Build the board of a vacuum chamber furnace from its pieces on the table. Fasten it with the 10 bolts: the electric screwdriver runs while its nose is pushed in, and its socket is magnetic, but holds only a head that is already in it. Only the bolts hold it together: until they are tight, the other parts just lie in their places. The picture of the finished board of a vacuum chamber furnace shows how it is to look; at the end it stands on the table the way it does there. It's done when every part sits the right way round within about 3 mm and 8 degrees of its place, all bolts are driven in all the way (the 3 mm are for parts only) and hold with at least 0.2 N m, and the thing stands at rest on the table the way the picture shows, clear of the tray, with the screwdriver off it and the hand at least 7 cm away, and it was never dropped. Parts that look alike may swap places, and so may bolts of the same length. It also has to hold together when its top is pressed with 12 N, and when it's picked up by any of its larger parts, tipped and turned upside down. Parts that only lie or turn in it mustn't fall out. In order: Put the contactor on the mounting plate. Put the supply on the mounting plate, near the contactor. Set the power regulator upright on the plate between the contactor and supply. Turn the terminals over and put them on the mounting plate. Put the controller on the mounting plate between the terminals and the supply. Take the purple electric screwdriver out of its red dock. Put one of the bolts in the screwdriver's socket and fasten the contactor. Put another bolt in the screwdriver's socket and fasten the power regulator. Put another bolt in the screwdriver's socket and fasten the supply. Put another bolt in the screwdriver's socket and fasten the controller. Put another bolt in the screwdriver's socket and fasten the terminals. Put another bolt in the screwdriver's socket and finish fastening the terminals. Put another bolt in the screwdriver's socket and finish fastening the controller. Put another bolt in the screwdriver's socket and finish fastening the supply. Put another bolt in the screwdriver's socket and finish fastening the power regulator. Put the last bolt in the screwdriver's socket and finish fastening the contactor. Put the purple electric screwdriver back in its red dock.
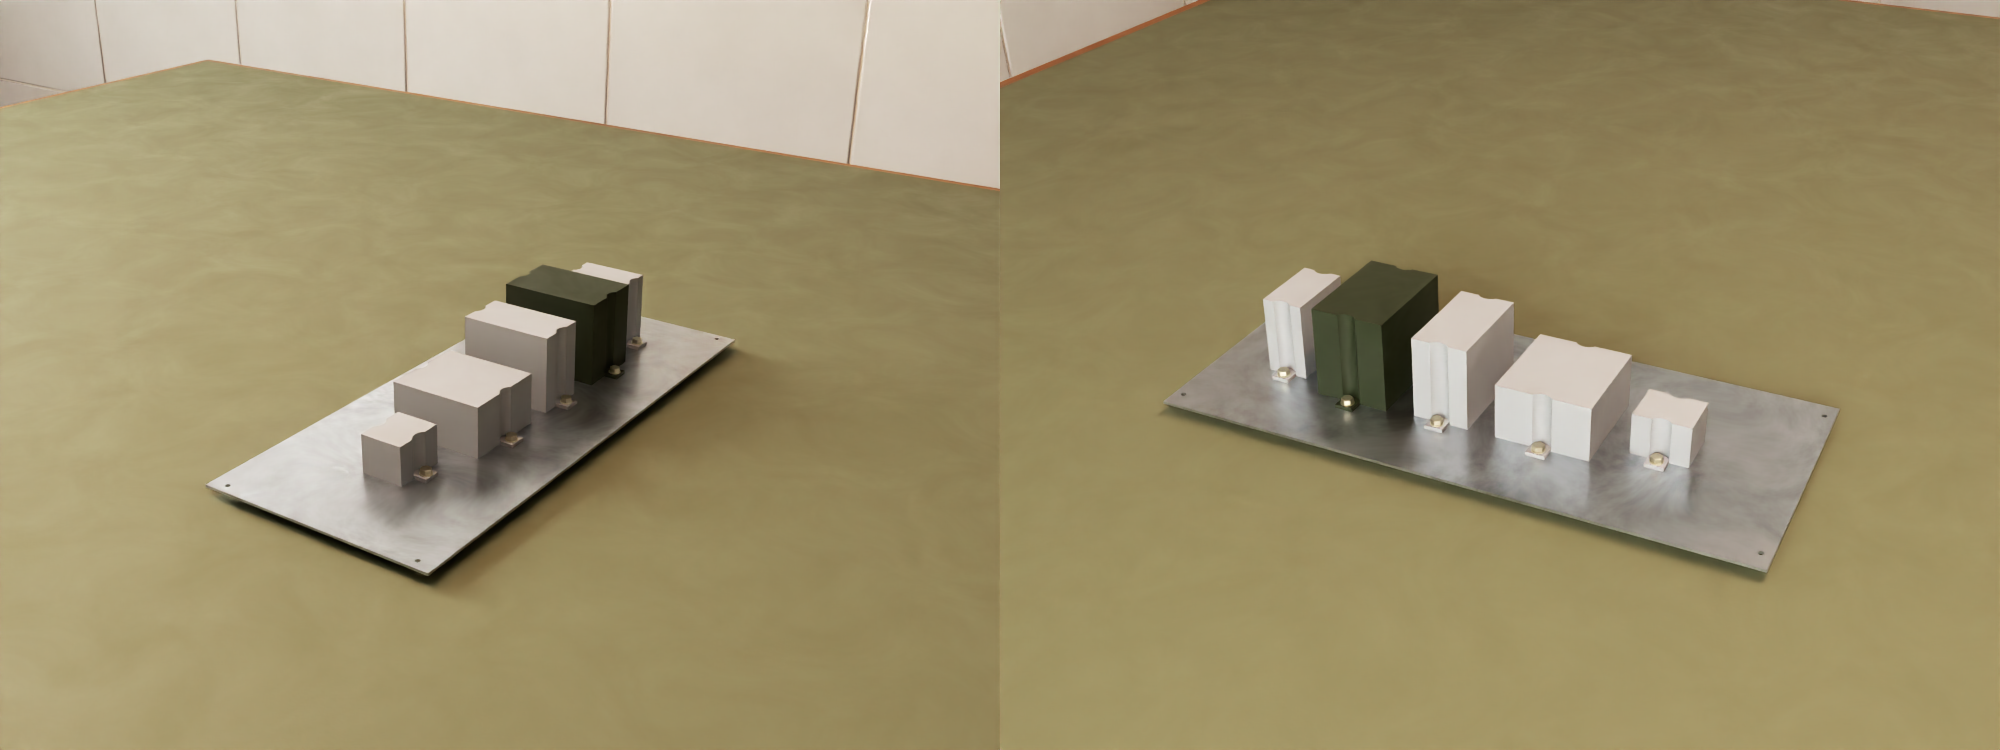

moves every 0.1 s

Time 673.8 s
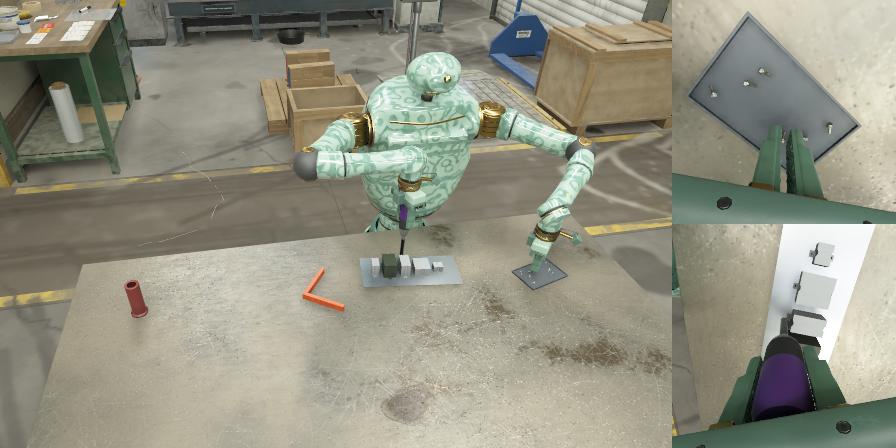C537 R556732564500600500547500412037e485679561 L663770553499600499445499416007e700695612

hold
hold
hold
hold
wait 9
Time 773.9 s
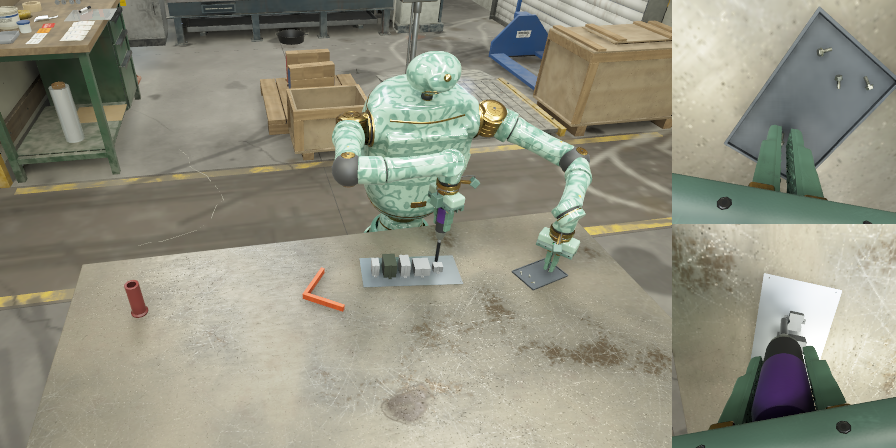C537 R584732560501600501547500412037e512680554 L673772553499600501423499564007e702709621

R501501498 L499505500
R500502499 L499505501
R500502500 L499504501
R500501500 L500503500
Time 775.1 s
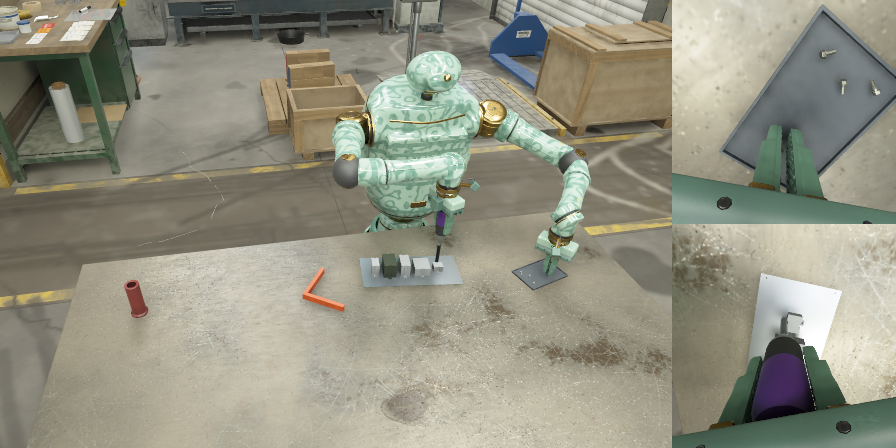C537 R584735560501600500547499412037e512681554 L673774553499600501423499564007e702711621

hold
R500499500
hold
hold
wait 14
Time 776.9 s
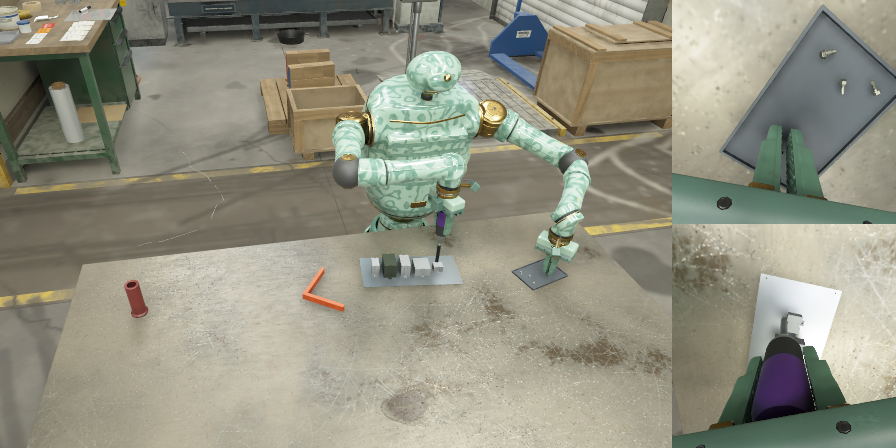C537 R584735560501600501547500412037e512681554 L673774553499600501423499564007e701711621

R500499501 L500500500500500499503
R500500501 L500500500500500499503
R500501501 L500500500499500500496
R500503500
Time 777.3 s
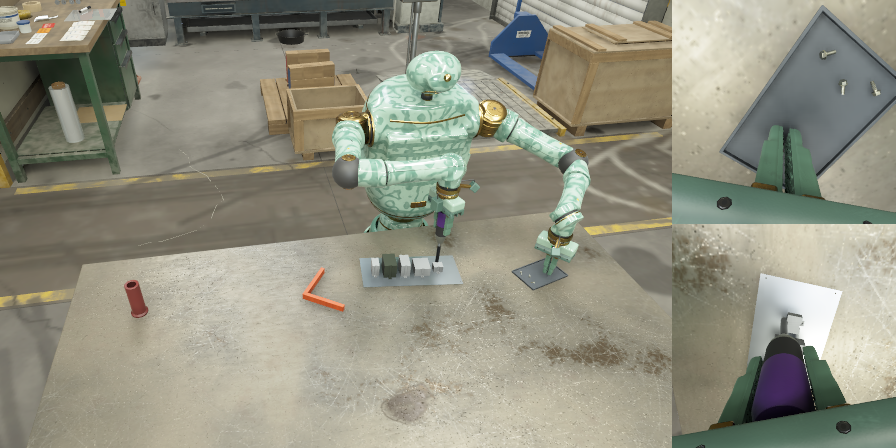C537 R584736560501600500547500412037e512682554 L673774553500600500423500564002e701711621

R500503500 L500500501500500500495
R499504500
hold
R499503501
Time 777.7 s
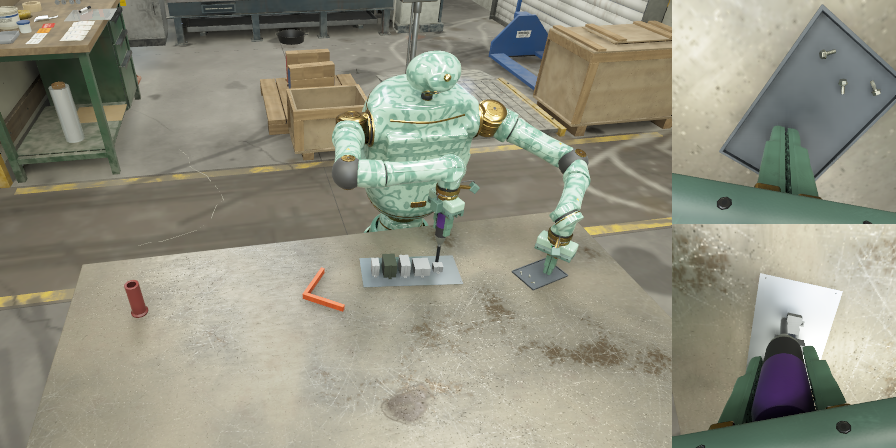C537 R584736560502600500547500412037e512682554 L673774553500600500423500564001e701711621

hold
R499503501
L500500500
R500504500
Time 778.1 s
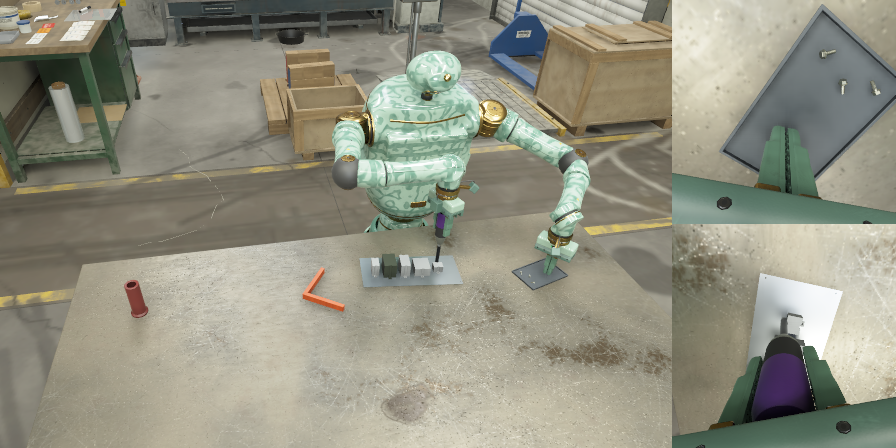C537 R584736560502600500547499412037e512682554 L673774553500600500423499564001e701711621

hold
hold
hold
hold
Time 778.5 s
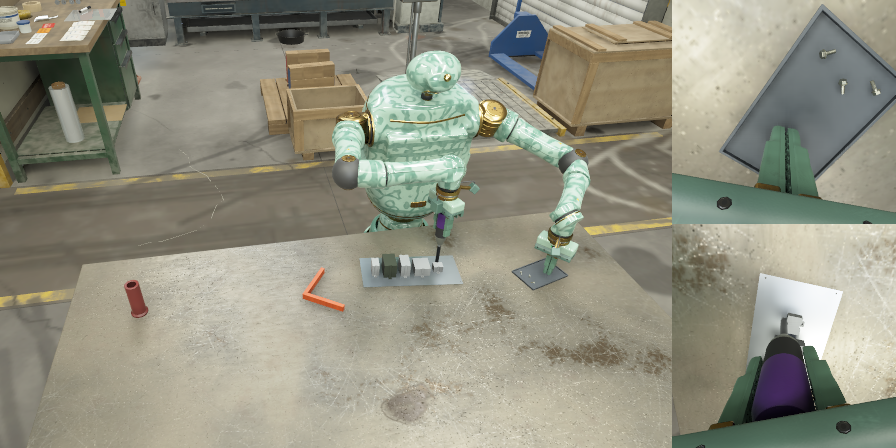C537 R584737560501600500547500412037e512682554 L673774553500600500423499564001e701711621

hold
hold
hold
hold
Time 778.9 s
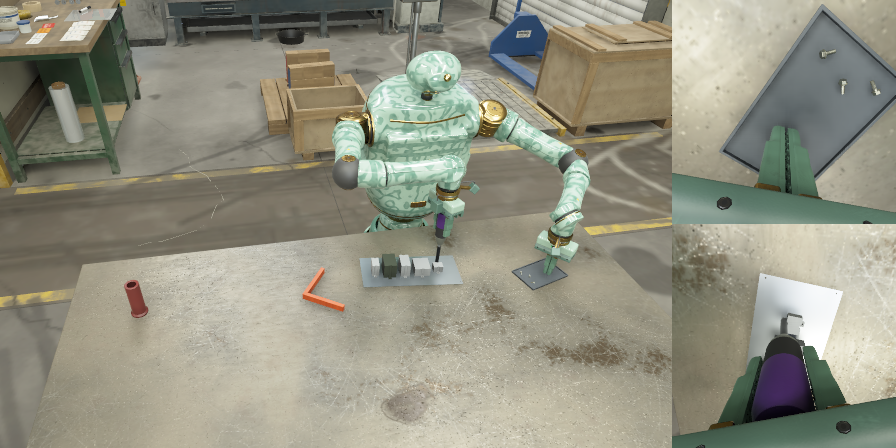C537 R584737560501600500547500412037e512682554 L673774553500600500423499564001e701711621

R500504501
R499504501
hold
R499503500
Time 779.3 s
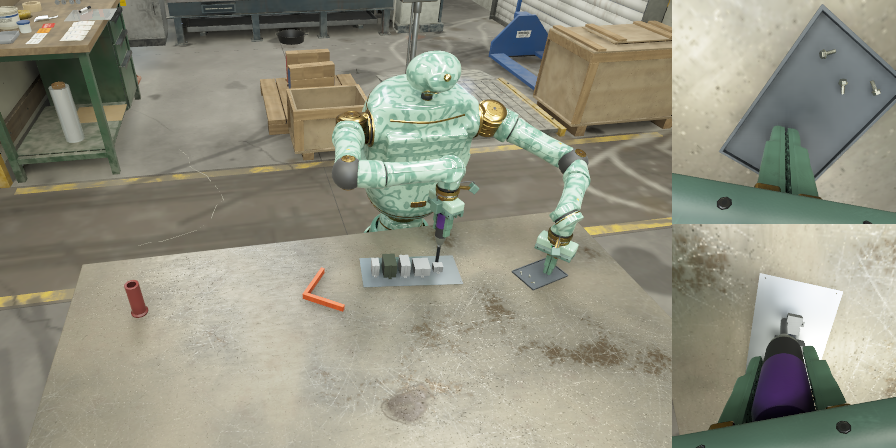C537 R584737560502600500547499412037e512682554 L673774553500600500423499564001e701711621

hold
R500503500
hold
hold
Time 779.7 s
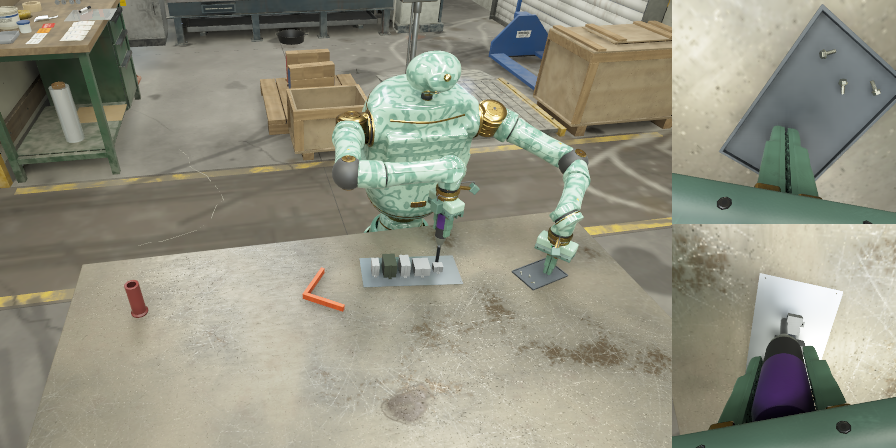C537 R584737560501600500547500412037e512682554 L673774553500600500423499564001e701711621

hold
hold
R500504501
hold
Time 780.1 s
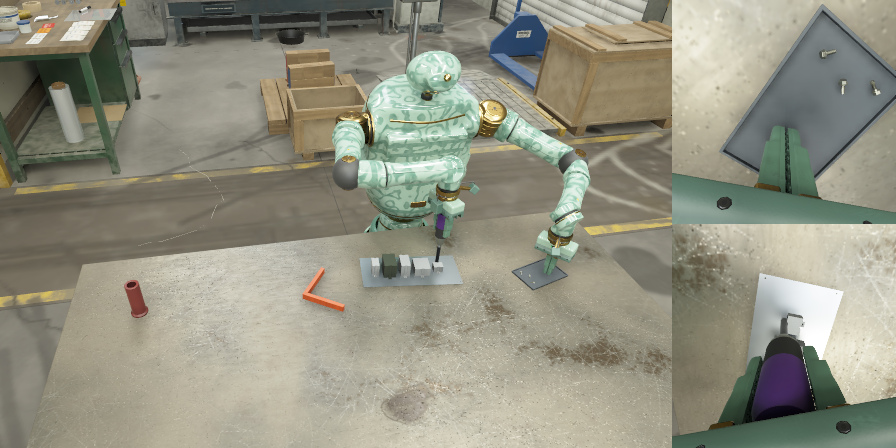C537 R584737560501600500547500412037e512683554 L673774553500600500423499564001e701711621

hold
hold
hold
hold
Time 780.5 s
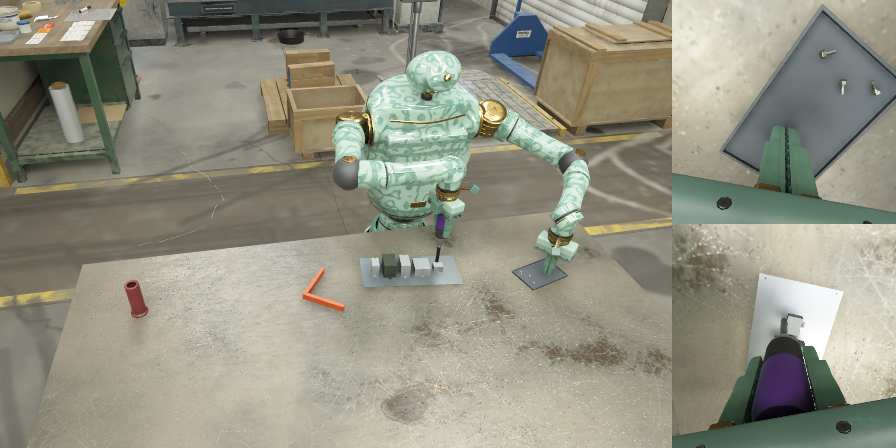C537 R584737560501600500548499412037e512683554 L673774553500600500423499564001e701711621

hold
hold
hold
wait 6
R500501501
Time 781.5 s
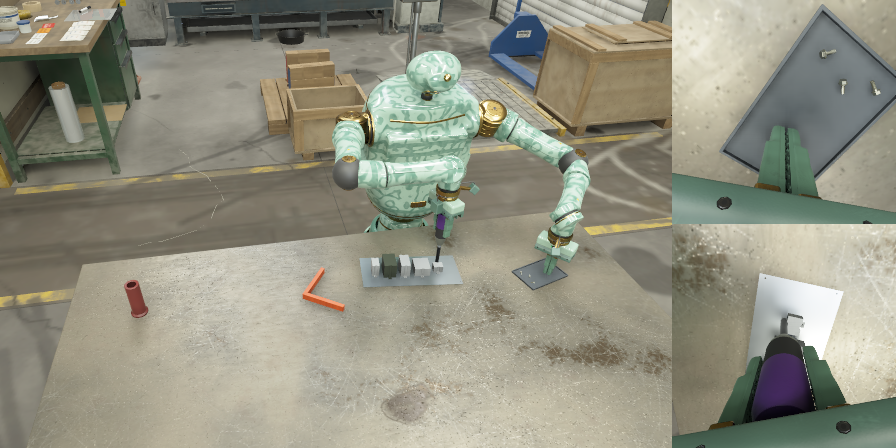C537 R584737560501600500547500412037e512683554 L673774553500600500423500564001e701711621

R500493501500498500500
R501486501500496500500
R501488501
hold
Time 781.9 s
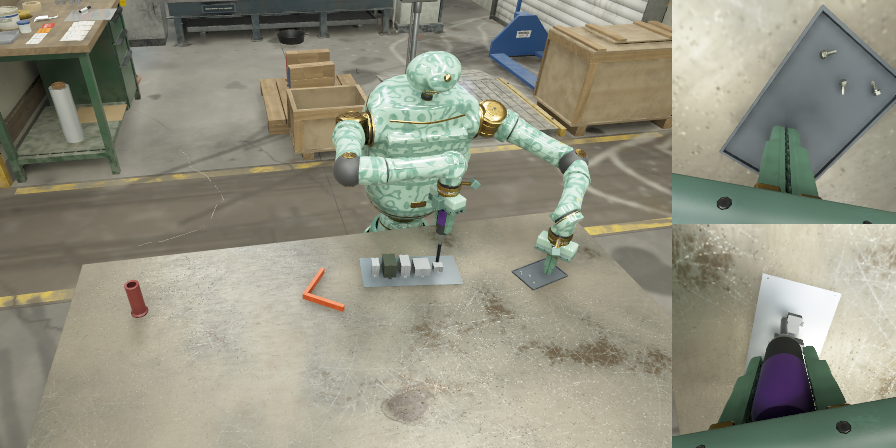C537 R585733560501600500550500414037e513680554 L673774553500600500423499564001e702711621

hold
hold
hold
hold
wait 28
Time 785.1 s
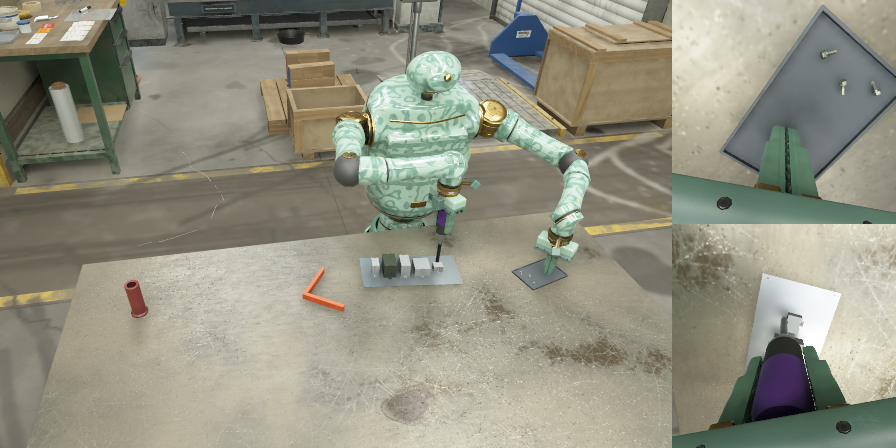C537 R585734560501600500550500414037e513680554 L673774553500600500423499564001e701711621

hold
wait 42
R500497501 L500499501
R499493502 L500495501
R498487503 L498490500500498501500
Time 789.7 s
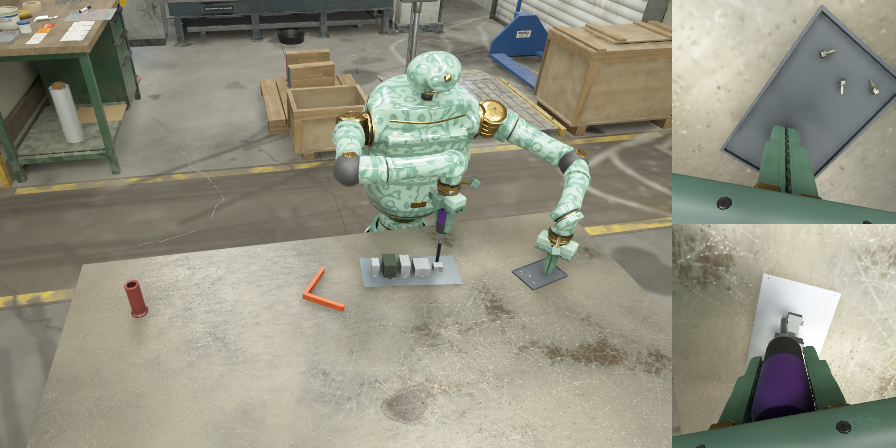C537 R584732560501600500550500414037e513679554 L673773553500600500423499564001e702710621

R497476502 L491485497499494503500
R496468500500501500500 L481484495499488507500
R495468496500503500500 L469487493499480511500
R494474492500504500500 L460490491500475514500
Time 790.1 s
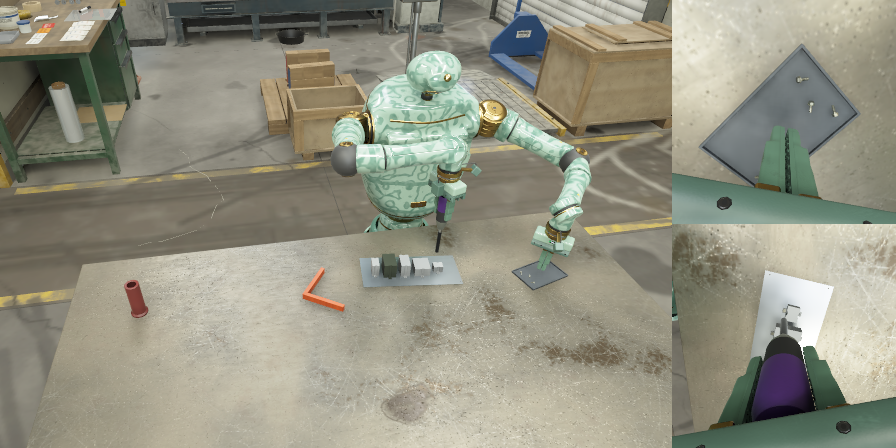C537 R583721559501600500548500412037e511672556 L664768551488599498412490546001e701709619

R493481487500506500500 L456492489501473516500
R492485485500507500500 L456492489502472517500
R492486485500507500500 L456493489504472518500
R493485485500506500500 L457492490506473518500
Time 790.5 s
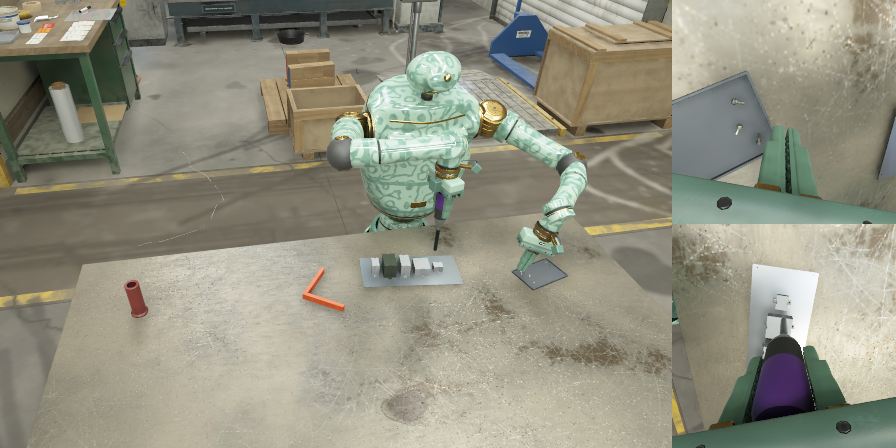C537 R579714553501600500539500408037e508668557 L646765546466594493406467507001e698710615

R492485485500507500500 L457492489507473519500
R491485485500507500500 L457492489508474519500
R492486485499507500500 L458492489510475519500
R492486485499507500500 L458492489511475519500
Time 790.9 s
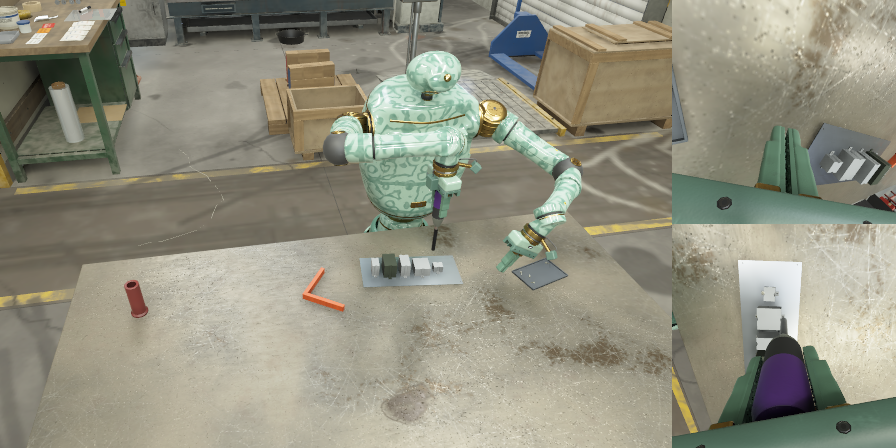C537 R576709546501600500530500405037e506665558 L628762541446583489423445467001e694714611

R492486485500507500500 L457491490513476519500
R492486485500506500500 L455491491514477519500
R493486485499506500500 L455491490515478520500
R492486485499507500500 L457490489516479520500
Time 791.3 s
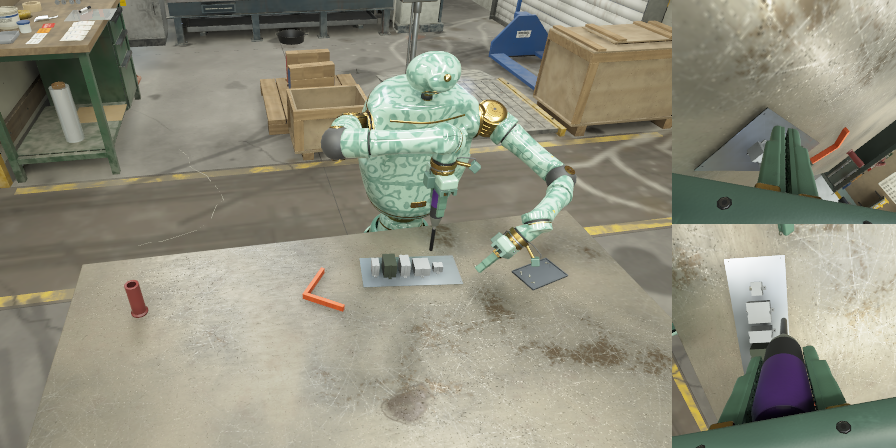C537 R573704540501600500521500402037e505662559 L609758537429568485456440434001e689718607

R492487486500507500500 L459489491517481520500
R492488486500507500500 L459489492518482521500e486511491
R492487487500507500500 L459488492519483521500
R493486486500507500500 L459488490520485521500
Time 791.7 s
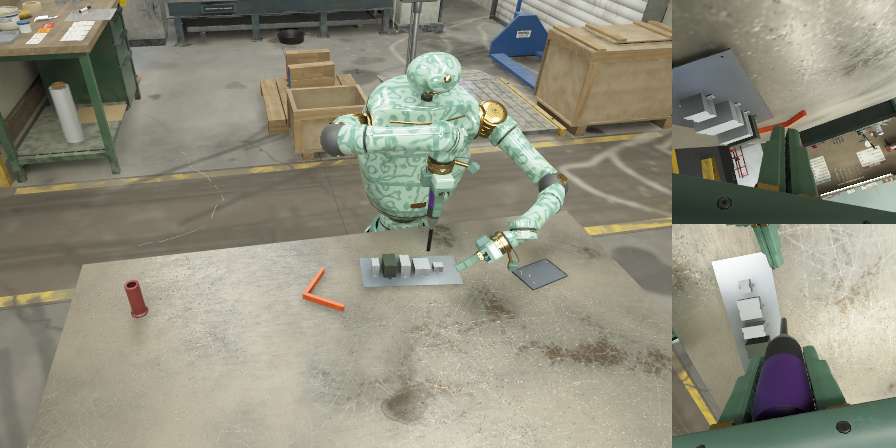C537 R569699533502600500510500401037e504660560 L591754534415550482492454412001e682723603

R493486486499506500500 L457489489521486521500
R493491487499506501500 L457490489522488521500
R494499491 L459491489522489521500
R496507495500503500500 L464492490520491519500
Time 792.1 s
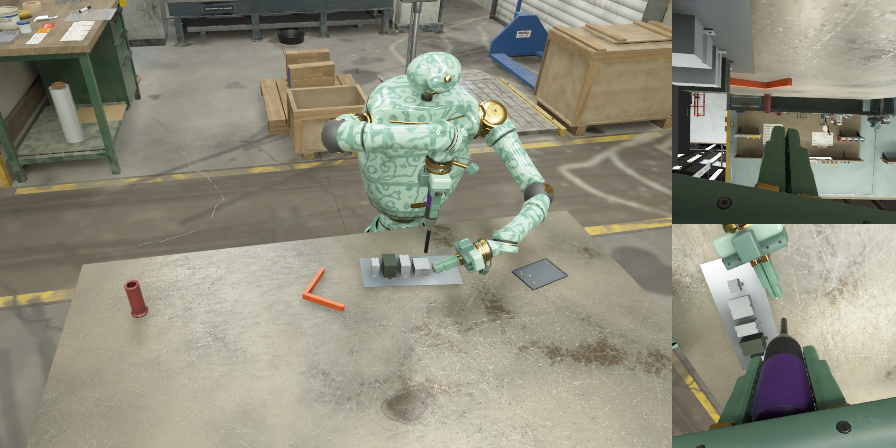C537 R567697529501600500503500400037e505657561 L573750529407529480517487402001e670729598

R498515499 L475494493515494514500
R500517501 L485495496509496509500
R501514502 L493497498504498505500
R500507501
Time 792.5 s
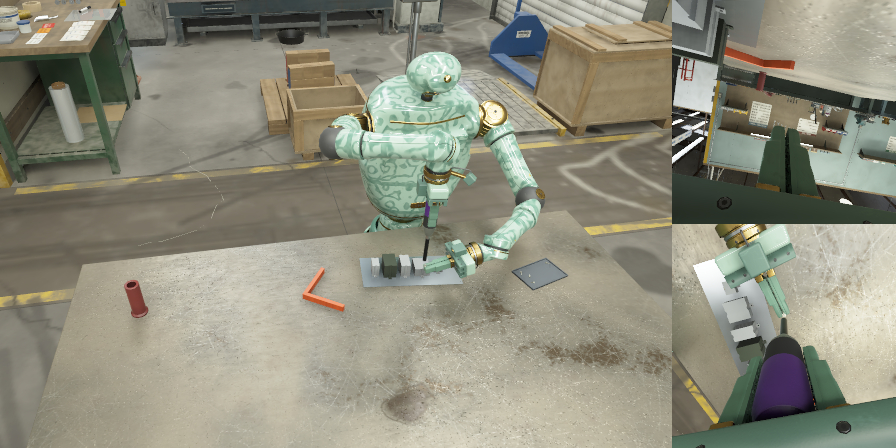C537 R567704528501600500502500400037e503662560 L567748528405521478522501402001e663732597

R500502501 L500499501500500500500
hold
R500498501
hold
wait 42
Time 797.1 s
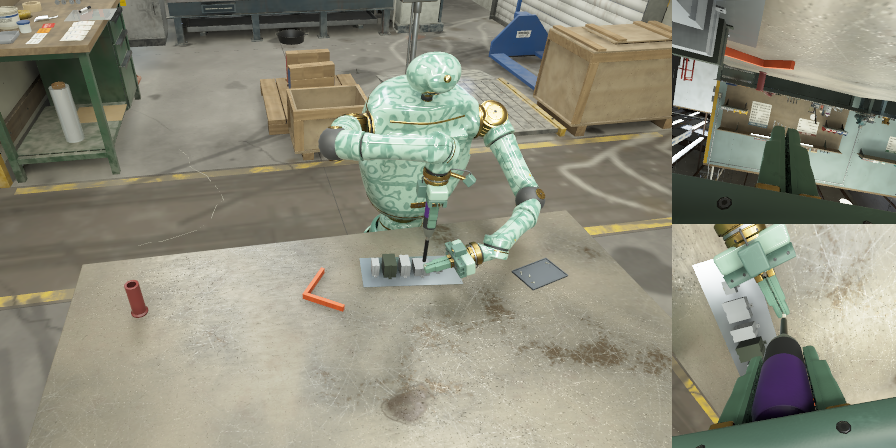C537 R567704528501600500502500400037e503662559 L568748528405521478522501402001e664732597

R501500501
R501501501
R502503500
R502504500
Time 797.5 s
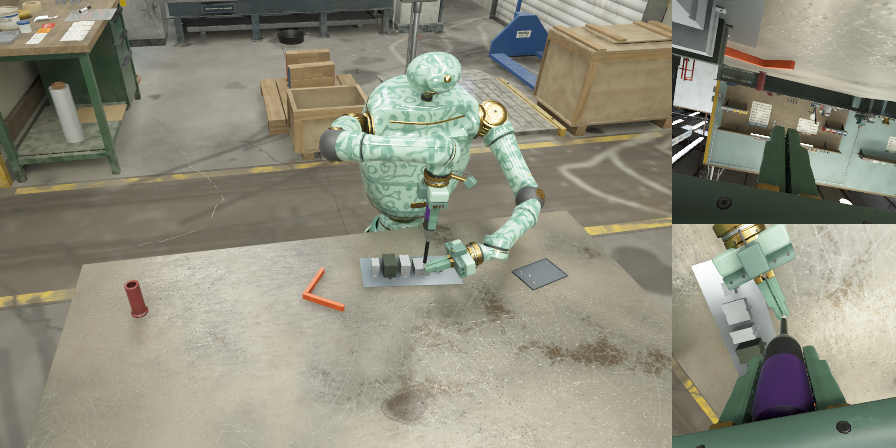C537 R567706528501600500502500400037e503663559 L567748528405521478522501402001e664732597

R502505500500499500500
R502503501
R501501501
R500500501
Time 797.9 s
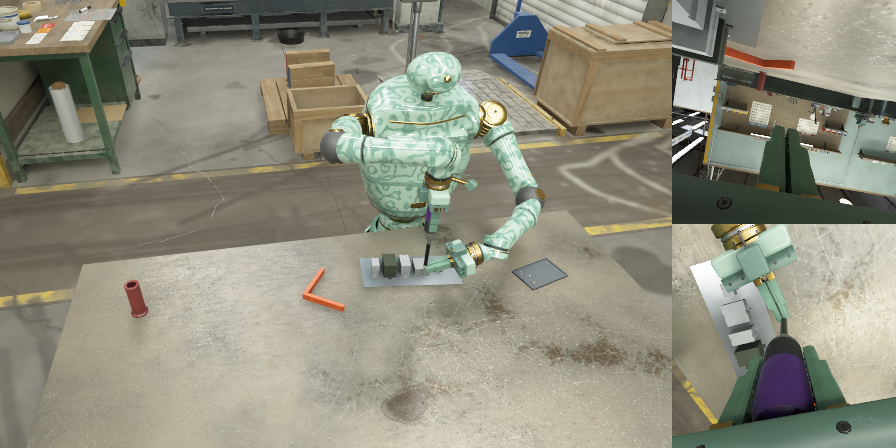C537 R568708528501600500503500400037e504664559 L568748528405521478522501402001e664732597

R500499500500498500500
R500498499500496500500
R501497501499499500500
R501497504499507500500
